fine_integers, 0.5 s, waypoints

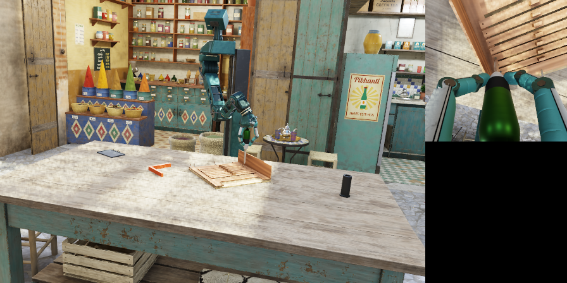R -60 502 153, 2 1 -100, 85 -53 1, 25, tips 0 -19 151, 19 11 151, -18 11 151. Base. Camera 468 2332 605, -18 -96 -23, -98 17 5
-5958,50194,15274,27459,15203,319,2482,0,-1936,15103,1876,1083,15103,-1828,1055,15081,0,0,0

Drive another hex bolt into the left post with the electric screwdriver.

-5860,49982,16937,27452,15188,311,991,100,168,14001,-2020,-115,12502,2069,-43,12487,0,-1,0
